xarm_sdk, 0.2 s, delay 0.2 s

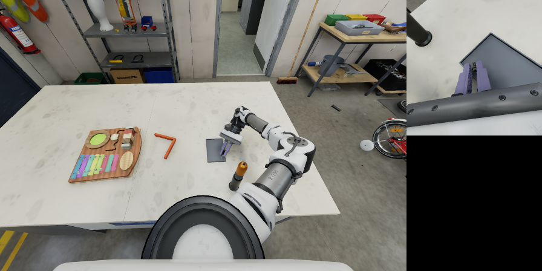R 655 -106 22, -63 41 -66, 55 84 0, 10. Base. Head 0 52. Camera 245 0 695, 62 0 -79, 0 -100 0
arm.set_servo_cartesian([655.0, -105.6, 21.6, -179.7, -49.0, 146.7])
arm.set_gripper_position(81)
base.move(0.0, 0.0, 0.0)
head.move(0.0, 52.0)

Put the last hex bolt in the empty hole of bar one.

arm.set_servo_cartesian([654.9, -105.5, 21.4, -179.8, -49.0, 146.7])
arm.set_gripper_position(58)
base.move(0.0, 0.2, 0.0)
head.move(-0.1, 52.0)
